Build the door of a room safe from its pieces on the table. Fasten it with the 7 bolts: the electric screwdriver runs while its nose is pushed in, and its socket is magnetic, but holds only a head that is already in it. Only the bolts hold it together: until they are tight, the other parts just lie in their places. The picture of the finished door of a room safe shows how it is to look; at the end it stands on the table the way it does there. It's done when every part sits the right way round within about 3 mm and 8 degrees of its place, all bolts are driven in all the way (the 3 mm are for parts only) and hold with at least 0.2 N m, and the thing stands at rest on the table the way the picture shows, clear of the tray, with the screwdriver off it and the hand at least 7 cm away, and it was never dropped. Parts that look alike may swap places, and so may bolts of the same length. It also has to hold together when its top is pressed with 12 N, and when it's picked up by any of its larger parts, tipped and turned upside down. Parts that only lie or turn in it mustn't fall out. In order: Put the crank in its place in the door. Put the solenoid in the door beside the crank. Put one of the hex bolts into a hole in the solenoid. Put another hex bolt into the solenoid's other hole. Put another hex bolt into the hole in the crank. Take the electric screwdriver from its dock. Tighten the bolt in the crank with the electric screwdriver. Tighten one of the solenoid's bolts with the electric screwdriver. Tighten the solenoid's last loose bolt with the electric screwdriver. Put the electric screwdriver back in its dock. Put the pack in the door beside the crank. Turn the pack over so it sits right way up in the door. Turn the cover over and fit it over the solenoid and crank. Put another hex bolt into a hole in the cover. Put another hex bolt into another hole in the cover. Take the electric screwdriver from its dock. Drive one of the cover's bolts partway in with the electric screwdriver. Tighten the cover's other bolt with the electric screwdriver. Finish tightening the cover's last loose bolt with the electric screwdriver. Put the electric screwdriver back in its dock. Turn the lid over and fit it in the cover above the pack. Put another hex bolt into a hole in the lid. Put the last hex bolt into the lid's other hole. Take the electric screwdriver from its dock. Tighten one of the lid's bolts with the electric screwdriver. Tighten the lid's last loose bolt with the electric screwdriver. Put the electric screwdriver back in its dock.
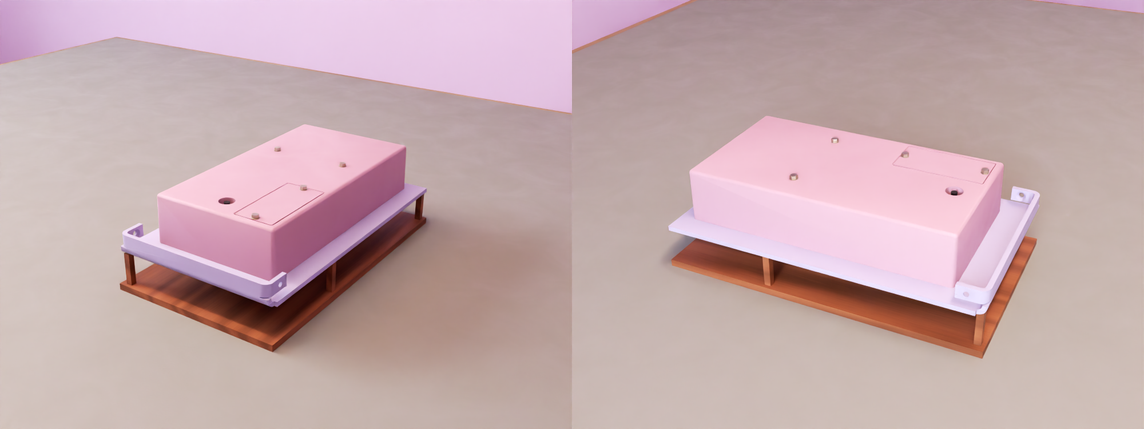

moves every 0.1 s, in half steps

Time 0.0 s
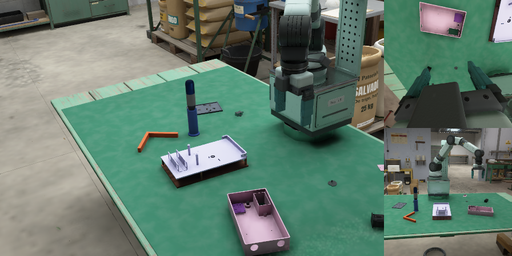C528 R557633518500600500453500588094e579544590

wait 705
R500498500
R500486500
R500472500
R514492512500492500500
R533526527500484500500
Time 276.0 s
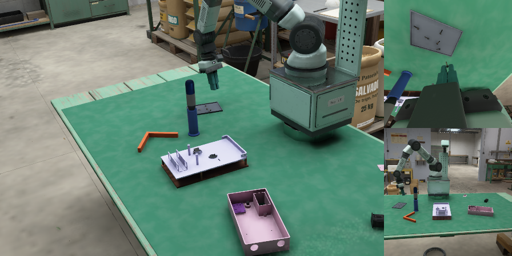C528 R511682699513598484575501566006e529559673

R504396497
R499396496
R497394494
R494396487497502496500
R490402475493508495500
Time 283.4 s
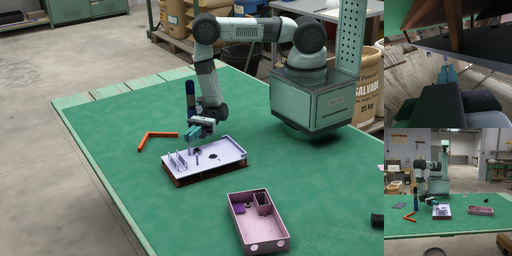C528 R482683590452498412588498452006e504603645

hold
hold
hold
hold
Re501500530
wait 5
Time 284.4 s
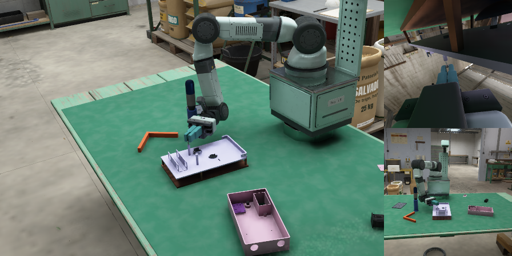C528 R482683590452498412588498452006e504603649

hold
R502502500502500502500
R502502500505500503500
R502502500
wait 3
Re500500510
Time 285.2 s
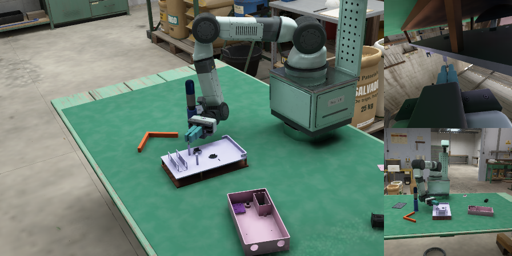C528 R482684590452499412588501452006e504603649

hold
hold
hold
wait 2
R498500500498500498500
hold
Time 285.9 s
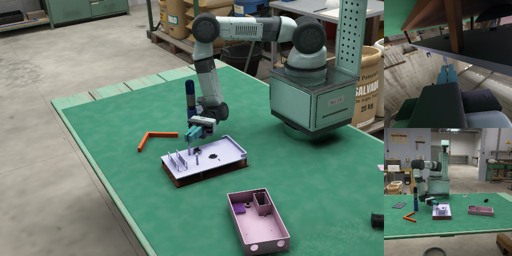C528 R482684590452499412588500452006e504603650

R498502500498500498500
R500502500498500498500
R500502500
R500502500
R500502500
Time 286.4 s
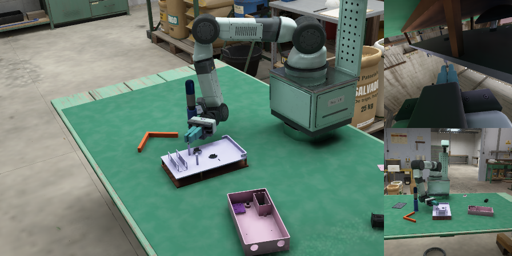C528 R482684590452498412588498452006e504604650

R500502500
R500502500
R500504500
hold
R500502500
R500502500
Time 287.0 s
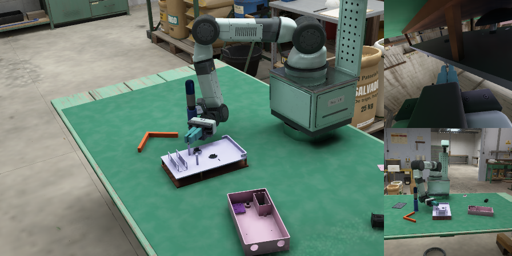C528 R482685590452498412588498452006e504605650

hold
R500502500
R500502500
R500504500
hold
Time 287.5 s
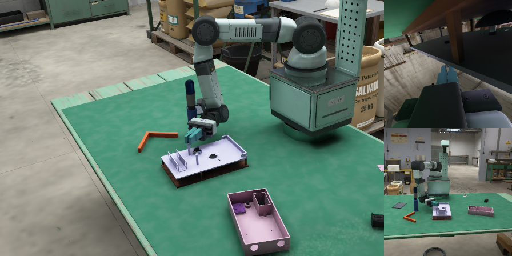C528 R482685590452498412588499453006e504606650

hold
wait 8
Re507514582
hold
hold
R500502500
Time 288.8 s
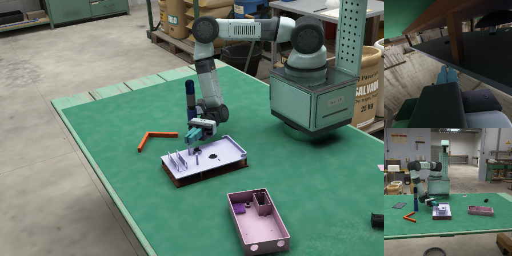C528 R482686590452498412588498452006e505608661

hold
R500502500500500500514
R500502500500500500508
hold
hold
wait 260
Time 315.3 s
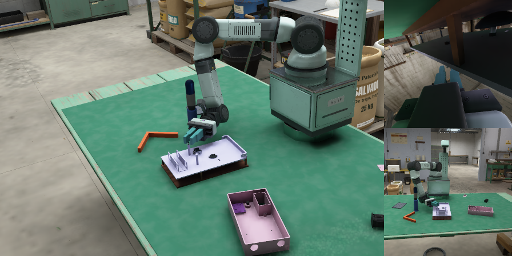C528 R482686590452498412588498452014e505608661

R500490502
R500474502
R499454504
R501434504
R501416506504500499503
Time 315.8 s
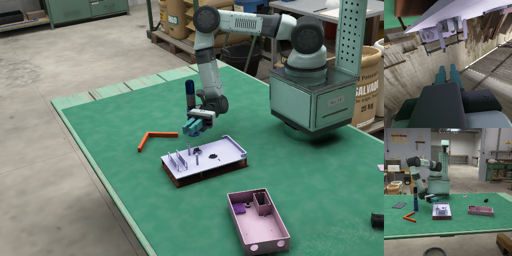C528 R482674591452498412588498452014e507598662

R503404506509498503500
R505412503517492505500
R504434499528488507500
R501454496536486508500
R499472496540484507500
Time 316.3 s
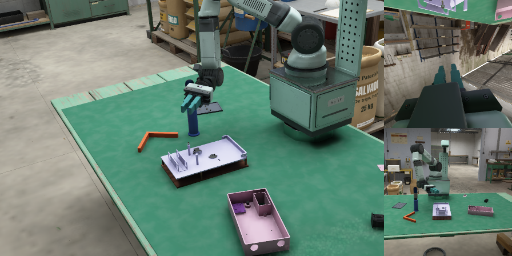C528 R483656591460517410591513462017e517569658

R499484496541482505500
R501490496543484502500
R501494496547484502500
R500502498553484501500
R498508500556484496500
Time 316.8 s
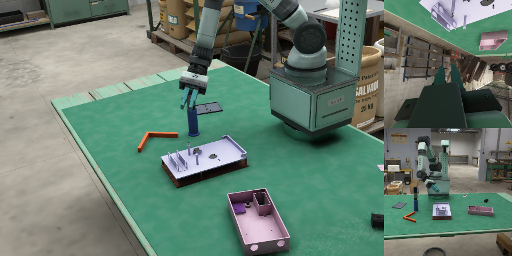C528 R483655590473554420595527486017e531550647

R498510502558484494500
R497514505559486491500
R497516505557488490500
R497518505555492490500
R499526506553496489500
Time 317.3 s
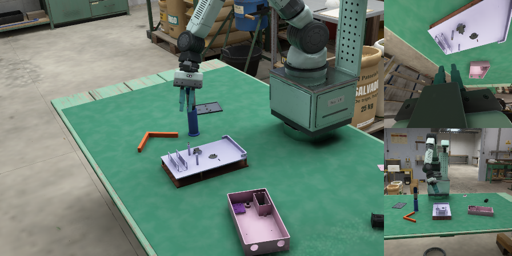C528 R482658591485586451598521507017e540543630

R499532506554496486500
R501538508554498482500
R503548508548500485500
R503568508541502489500
R503578506527502491500
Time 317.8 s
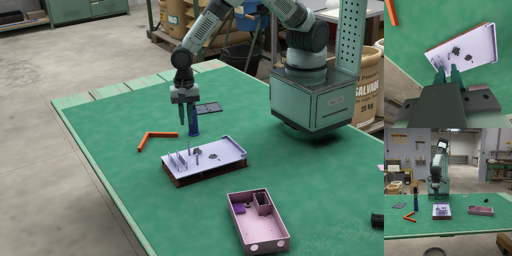C528 R482672593498600496599502514017e542554603

R502574502513502496500
R502564500
R502554500
R502540500
R500528500
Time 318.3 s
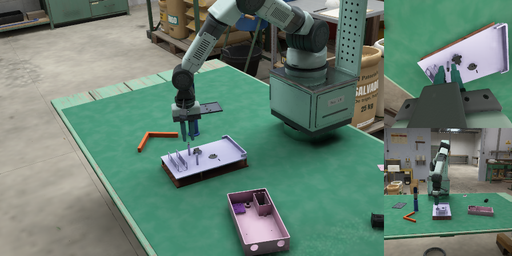C528 R483686593499600500599501513017e536565597

R500518502
hold
R500500500
hold
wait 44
R500502500500500498500
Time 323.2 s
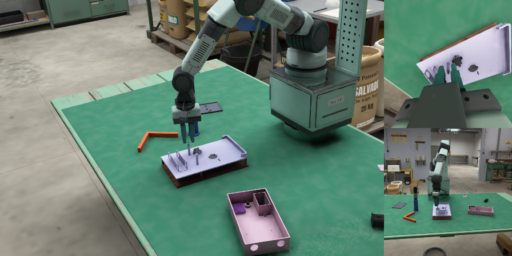C528 R482688593499600499599501513017e535566597

R498502500
R496502501498500498500
hold
hold
hold
hold
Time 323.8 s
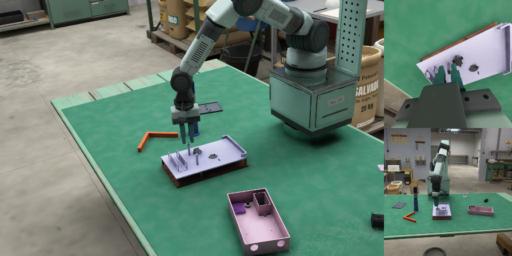C528 R482688593500600498599500513017e534567598

hold
hold
hold
hold
hold
hold
R500498500
R500498500500500502500
R500498500
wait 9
R500500500500500500483
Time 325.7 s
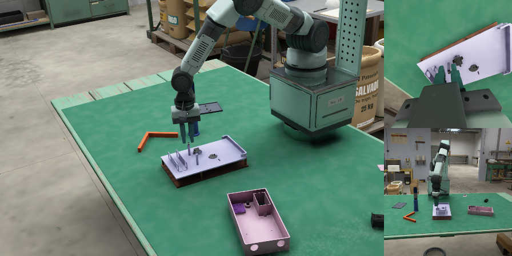C528 R482688593500600498599501513017e534566598

hold
hold
hold
hold
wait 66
R500492500
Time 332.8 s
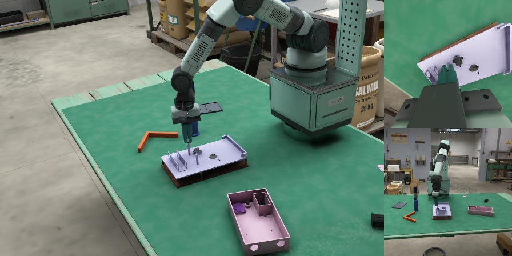C528 R482688593500600498599501513005e534566598

R502478502500498500500
R513480506500490500500
R526502510502480500500
R535520512502474500500
R535526514502474500500
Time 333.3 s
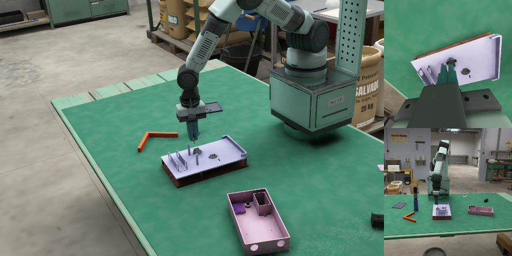C528 R488688595500600499596501528005e536563600

R531528515500476500500
R522532510500484500500
R513532506500490500500
R505526503
R500516502
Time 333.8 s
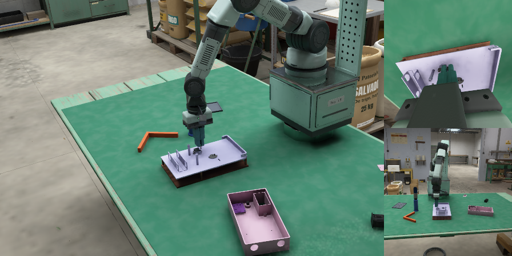C528 R492695598500600499592500539005e532565601

R500508500
hold
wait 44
R498502498500500498500
R498504498
hold
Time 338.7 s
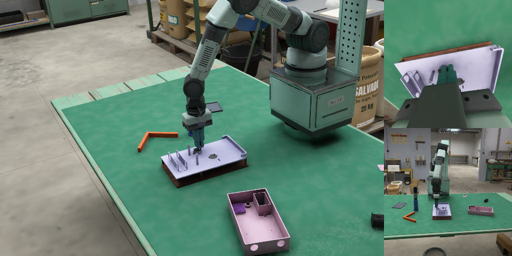C528 R492696597501600499592500539005e531567601

hold
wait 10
R500502500
hold
R500504500
hold
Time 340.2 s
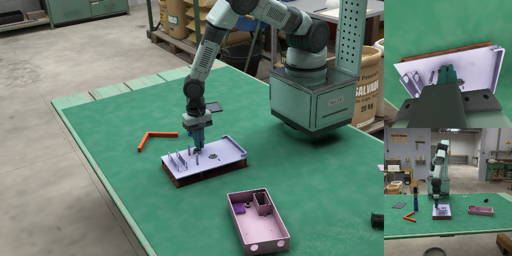C528 R492697597501600499592500539005e531567601

R500502500
R500502500
hold
R500502500
R500504500
hold
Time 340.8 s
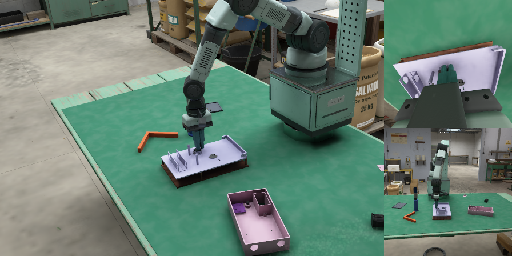C528 R492697597501600499592500539005e531567601

hold
hold
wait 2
R500502500
hold
hold
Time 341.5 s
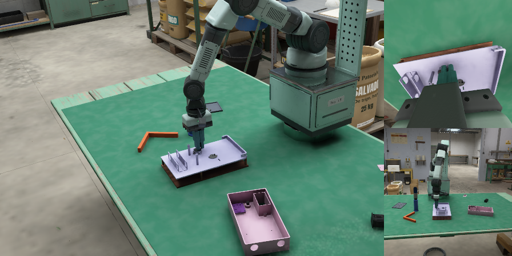C528 R492697597501600499592500539005e531567601

hold
hold
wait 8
Re504504489
hold
hold
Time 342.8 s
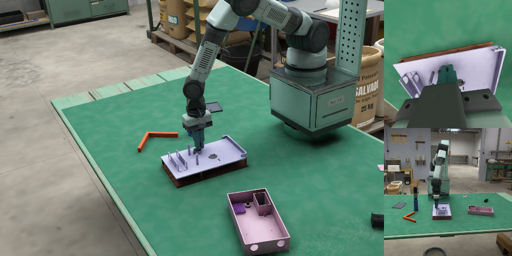C528 R491697597501600499592500539005e531568600

hold
hold
R500502500500500500514
R500502500500500500506
R500500500
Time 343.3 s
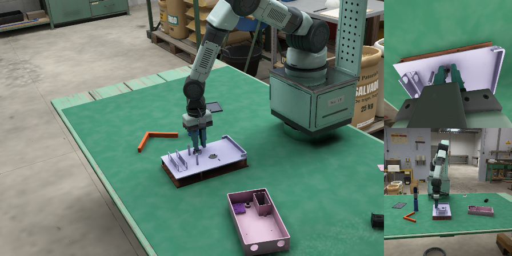C528 R492697597500600499592500539019e532567600

hold
hold
hold
hold
hold
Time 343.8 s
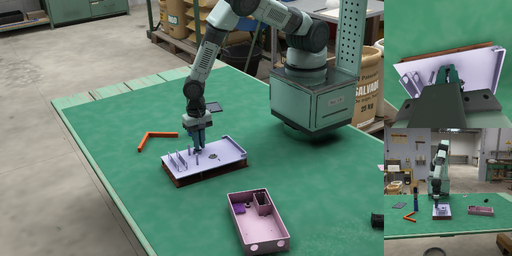C528 R491697597500600499592500539011e532568600

hold
hold
hold
hold
hold
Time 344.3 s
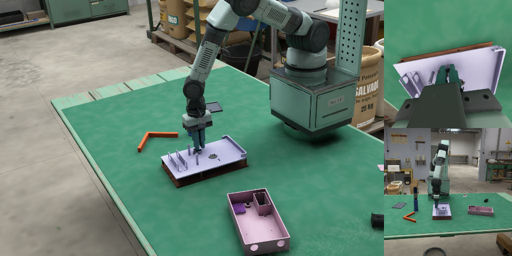C528 R491697597500600499592500539011e532568600

hold
hold
hold
hold
hold
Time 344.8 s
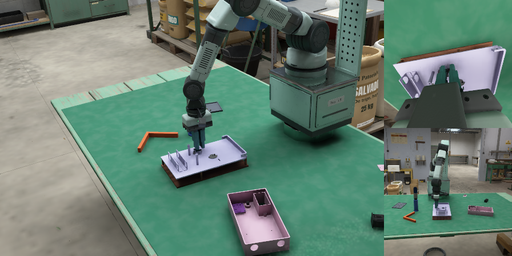C528 R491697597500600499592500539011e532568600

hold
hold
hold
hold
hold
